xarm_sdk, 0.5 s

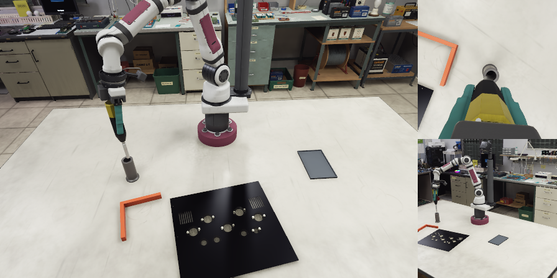R 249 -311 236, 8 -15 -99, -86 -50 0, 33. Camera 883 -28 675, -78 -1 -62, 2 100 -3
arm.set_servo_cartesian([248.7, -311.1, 235.8, 179.7, -9.8, -59.6])
arm.set_gripper_position(352)

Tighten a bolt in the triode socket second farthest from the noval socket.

arm.set_servo_cartesian([319.4, -217.5, 221.6, 180.0, -7.7, -31.8])
arm.set_gripper_position(4)
